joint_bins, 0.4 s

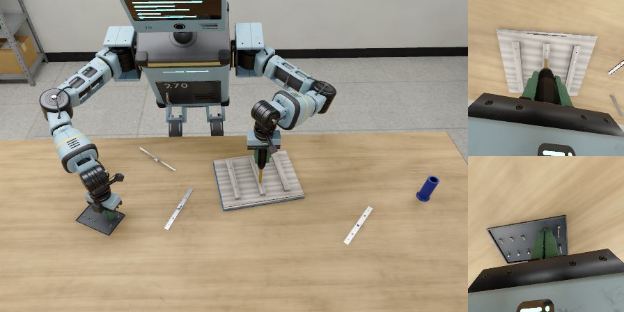R joints 117 38 -107 76 -88 72 -118, 598 -281 775, 0 0 -100, 41 91 0, 2. L joints 104 51 -63 110 85 -107 55, 486 270 928, 0 1 -100, -1 -100 -1, 29. Torso joints 371. Base. Camera 1349 127 1871, -68 3 -73, 5 100 0

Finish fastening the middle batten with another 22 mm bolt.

138 136 139 146 140 136 154 0 127 128 128 129 127 129 128 1 128 128 128 128
